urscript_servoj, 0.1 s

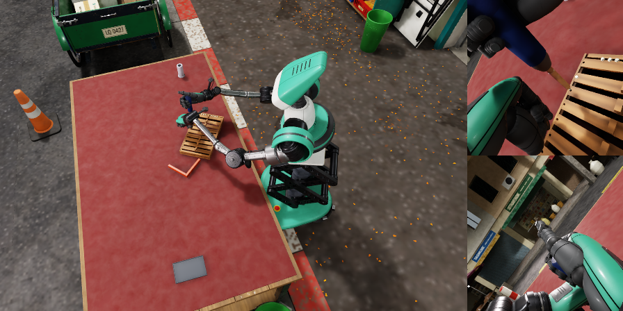R joints 48 19 -27 85 89 -24 38, 680 -11 239, 13 99 8, 99 -14 5, 0, tips 67 94 80, 21 46 82, 5 41 79, -12 38 72, -29 44 75. L joints 71 7 -43 62 43 -68 -4, 684 -5 62, 0 0 -100, -79 61 0, 0, tips 21 -44 81, 17 -48 125, 7 -43 74, -10 -40 66, -22 -39 59. Torso joints 175. Base. Camera 129 1146 1579, 13 -55 -83, -98 -21 -2
servoj([0.8445, 0.3398, -0.4670, 1.4881, 1.5561, -0.4273, 0.6713]) # right
rq_move(255) # right
set_thumb([0.067, 0.094, 0.080]) # right
set_index([0.021, 0.046, 0.082]) # right
set_middle([0.005, 0.041, 0.079]) # right
set_ring([-0.012, 0.038, 0.072]) # right
set_little([-0.029, 0.044, 0.075]) # right
servoj([1.2415, 0.1217, -0.7586, 1.0736, 0.7556, -1.1902, -0.0611]) # left
rq_move(255) # left
set_thumb([0.021, -0.044, 0.081]) # left
set_index([0.017, -0.048, 0.125]) # left
set_middle([0.007, -0.043, 0.074]) # left
set_ring([-0.010, -0.040, 0.066]) # left
set_little([-0.022, -0.039, 0.059]) # left
set_torso([0.175])
set_base([0.000, 0.000, 0.0000])

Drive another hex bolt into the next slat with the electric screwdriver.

servoj([0.8333, 0.3346, -0.4626, 1.4825, 1.5695, -0.4295, 0.6414]) # right
set_thumb([0.065, 0.096, 0.080]) # right
set_index([0.022, 0.046, 0.078]) # right
set_middle([0.005, 0.043, 0.074]) # right
set_ring([-0.011, 0.038, 0.069]) # right
set_little([-0.029, 0.044, 0.074]) # right
servoj([1.2410, 0.1222, -0.7588, 1.0753, 0.7555, -1.1908, -0.0606]) # left
rq_move(254) # left
set_thumb([0.021, -0.044, 0.080]) # left
set_index([0.017, -0.049, 0.125]) # left
set_little([-0.022, -0.039, 0.060]) # left
set_base([0.000, 0.000, 0.0002])
